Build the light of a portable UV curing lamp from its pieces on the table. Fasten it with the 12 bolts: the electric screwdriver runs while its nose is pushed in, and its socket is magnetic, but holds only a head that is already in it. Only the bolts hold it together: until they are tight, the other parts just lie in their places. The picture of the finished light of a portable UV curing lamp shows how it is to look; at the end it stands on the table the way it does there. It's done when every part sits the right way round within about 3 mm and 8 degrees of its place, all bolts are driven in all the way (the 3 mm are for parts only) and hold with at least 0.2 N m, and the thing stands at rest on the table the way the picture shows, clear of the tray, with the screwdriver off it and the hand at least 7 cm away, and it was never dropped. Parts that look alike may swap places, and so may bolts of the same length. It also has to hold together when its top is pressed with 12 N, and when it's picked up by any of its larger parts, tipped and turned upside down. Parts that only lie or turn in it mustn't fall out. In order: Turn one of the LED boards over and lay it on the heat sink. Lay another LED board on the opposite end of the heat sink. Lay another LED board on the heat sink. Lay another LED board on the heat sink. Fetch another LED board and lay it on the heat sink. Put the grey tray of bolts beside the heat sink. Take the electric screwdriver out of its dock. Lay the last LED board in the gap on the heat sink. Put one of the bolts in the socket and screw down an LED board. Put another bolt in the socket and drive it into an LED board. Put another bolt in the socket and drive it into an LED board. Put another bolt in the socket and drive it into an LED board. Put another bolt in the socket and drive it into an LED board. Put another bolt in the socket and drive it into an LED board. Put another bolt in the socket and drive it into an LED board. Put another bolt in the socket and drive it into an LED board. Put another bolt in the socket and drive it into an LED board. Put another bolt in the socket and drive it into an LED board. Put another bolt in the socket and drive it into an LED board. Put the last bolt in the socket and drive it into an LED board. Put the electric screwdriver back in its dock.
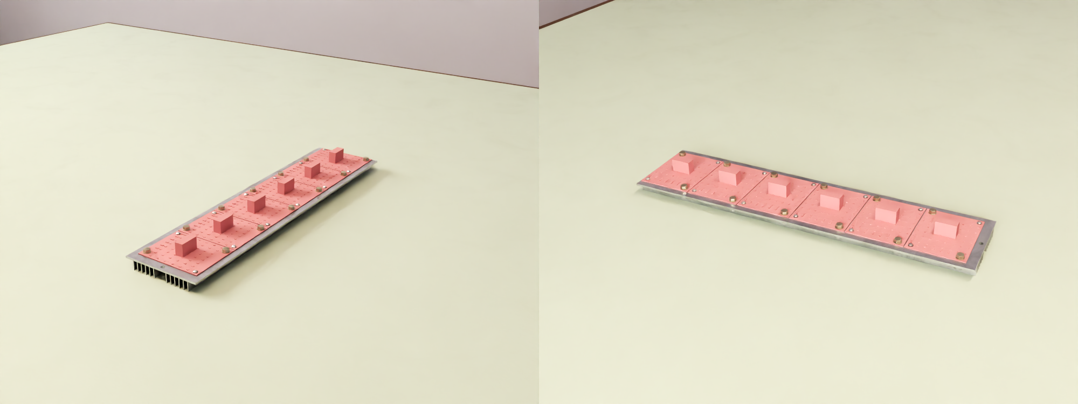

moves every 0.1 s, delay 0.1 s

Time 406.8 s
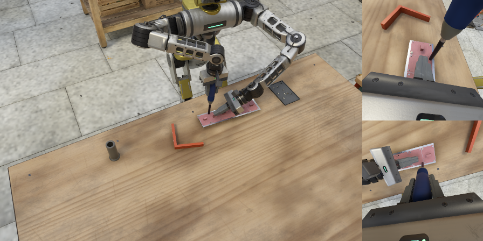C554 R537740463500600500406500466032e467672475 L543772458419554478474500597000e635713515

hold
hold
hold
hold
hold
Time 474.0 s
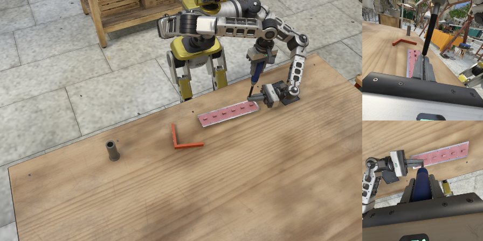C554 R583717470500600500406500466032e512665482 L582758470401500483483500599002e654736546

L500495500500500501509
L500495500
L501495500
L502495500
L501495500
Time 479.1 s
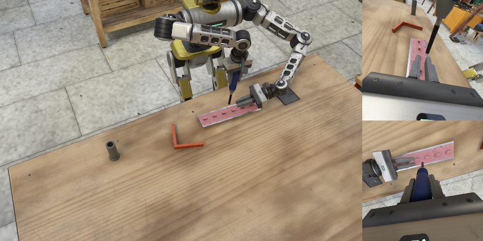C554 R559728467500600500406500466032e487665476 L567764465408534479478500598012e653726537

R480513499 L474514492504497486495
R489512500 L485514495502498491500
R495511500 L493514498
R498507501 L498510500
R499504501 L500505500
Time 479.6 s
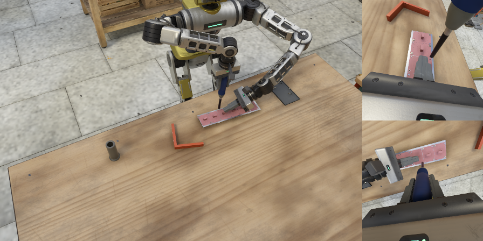C554 R549735467500600500406500466032e478668475 L555771462419554478474500597000e645716523

R500502500
L501503501
L500503501501500499500
hold
hold
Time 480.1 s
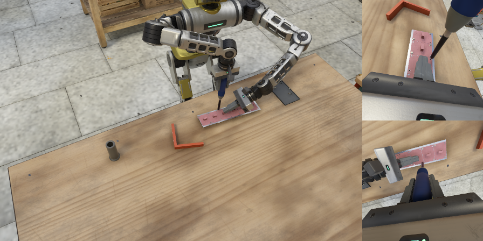C554 R549736467500600500406500466032e478668474 L554772462419554478474500597000e645716523

hold
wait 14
R500500500
R500501500
R500502500
R500502500
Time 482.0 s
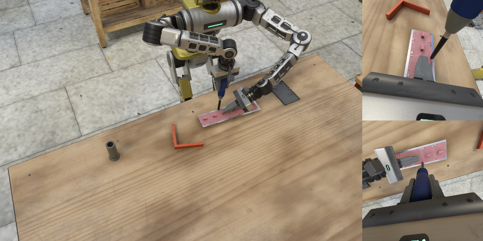C554 R549737467500600500406500466032e478668474 L554772462419554478474500597000e645716523

hold
R500501500
R500502500
hold
R500500500
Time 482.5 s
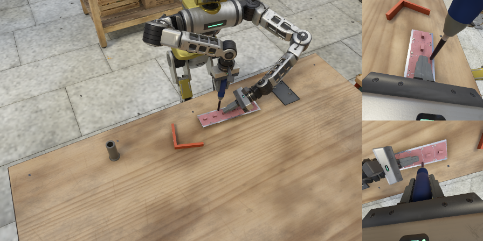C554 R549738467500600500406500466032e478669474 L554772462419554478474500597000e645716523

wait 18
R500500500
R499502500
R499503500
R500503500e501498501
R500504500
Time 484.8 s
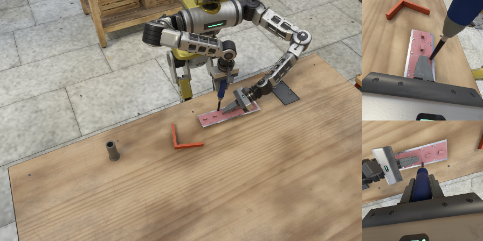C554 R549739467500600500406500466032e478669474 L554772462419554478474500597000e645716523

hold
R500503500
hold
R500504500
hold
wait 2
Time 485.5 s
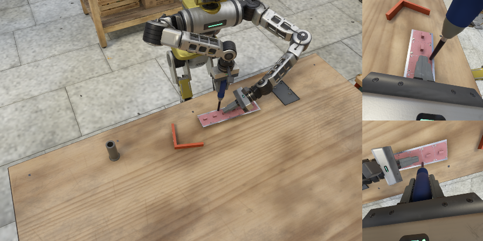C554 R549739467500600500406500466032e479669474 L554772462419554478474500597000e645716523

hold
hold
hold
hold
hold
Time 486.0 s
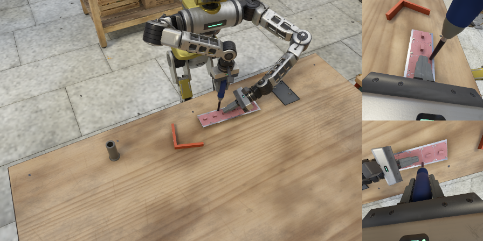C554 R549739467500600500406500466032e479669474 L554772462419554478474500597000e645716523

hold
hold
hold
hold
hold
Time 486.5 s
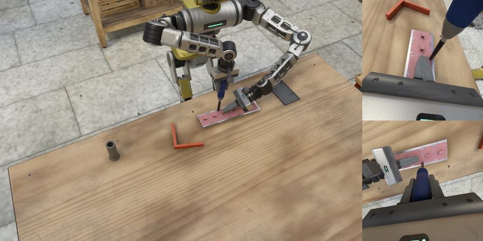C554 R549739467500600500406500466032e479669474 L554772462419554478474500597000e645716523

R500504500
hold
hold
R500504499
hold
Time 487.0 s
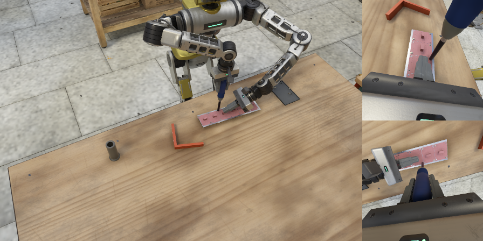C554 R549739467500600500406500466032e479669474 L554772462419554478474500597000e645716523

hold
R500504500
hold
hold
hold
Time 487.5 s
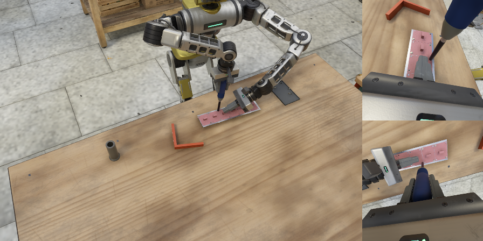C554 R549740467500600500406500466032e479669474 L554772462419554478474500597000e645716523

hold
hold
R499504500
hold
hold
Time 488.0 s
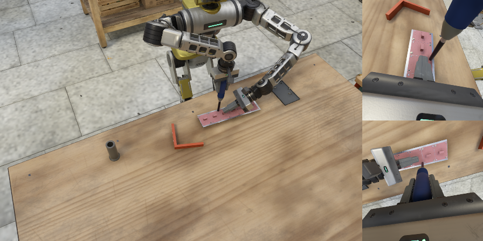C554 R549740467500600500406500466032e479669474 L554772462419554478474500597000e645716523

hold
hold
hold
hold
hold
